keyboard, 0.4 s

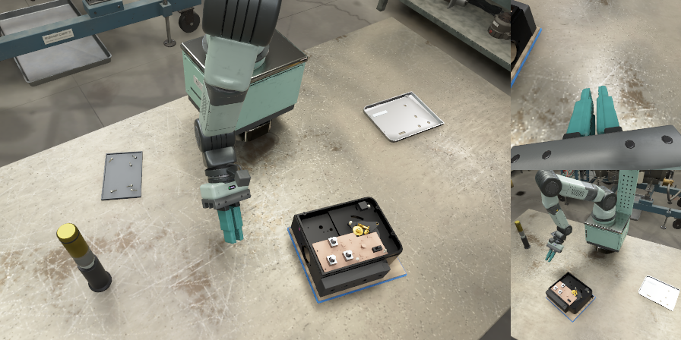R 10 742 381, 22 68 -70, -76 -34 -56, 10. Camera 829, 6 80 60, 100 -8 0

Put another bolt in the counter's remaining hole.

> a91 f5 w29 i9 e5 j8
